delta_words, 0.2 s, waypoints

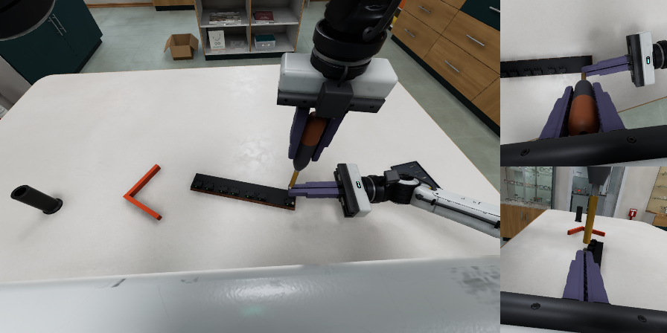R 111 440 221, -99 10 4, 4 0 100, 2. L 102 282 223, 0 100 0, 99 0 -13, 32. Base. Camera 520, 0 83 56, 100 0 0

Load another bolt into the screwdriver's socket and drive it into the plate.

R right 0 close 2 L left 2 down 7 near 1 close 10 B500500500
